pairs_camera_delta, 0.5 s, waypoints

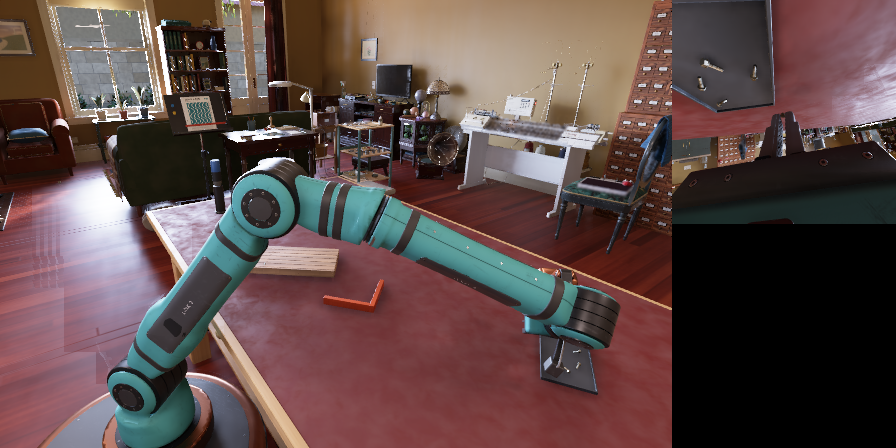R 440 223 843, 17 32 93, -98 -7 20, 6. Base. Camera 578, 0 -92 -38

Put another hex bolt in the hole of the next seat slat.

position x=-185 y=-45 z=+93 rotation rx=-21.3 ry=+0.2 rz=+6.1 grip=-3 | base forward=+0 left=+0 turn_left=+0.0
